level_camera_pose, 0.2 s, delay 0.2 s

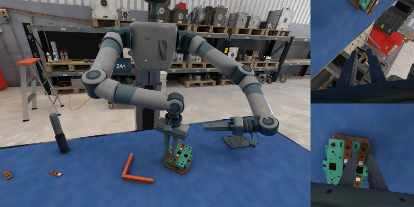R 87 493 489, 1 100 1, -88 0 48, 22. L 284 427 610, -85 34 40, -51 -72 -46, 23. Base. Camera 551, 2 44 90, 100 -4 0
R522623372501600501412500548022 L571607403415534540449428454023 B500500500

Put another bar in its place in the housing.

R517616371501600501409500541022
